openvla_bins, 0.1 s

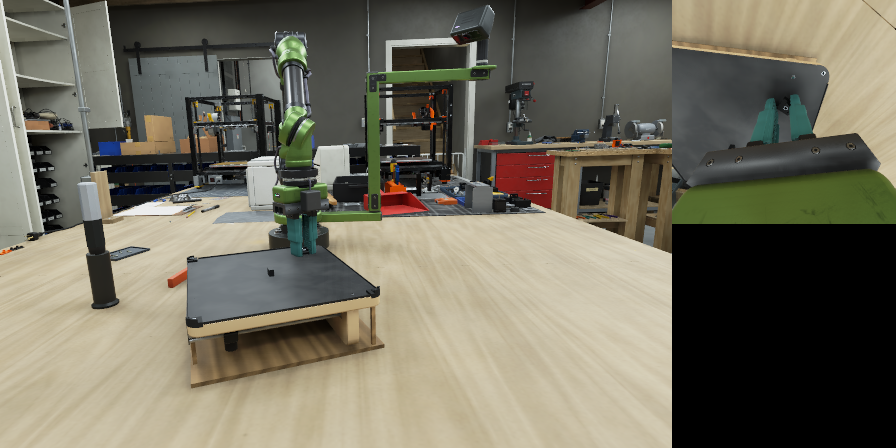R -63 46 803, 3 98 21, 81 -15 57, 20. Camera 301, -3 -98 -20

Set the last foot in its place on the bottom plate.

128 123 128 128 125 127 41
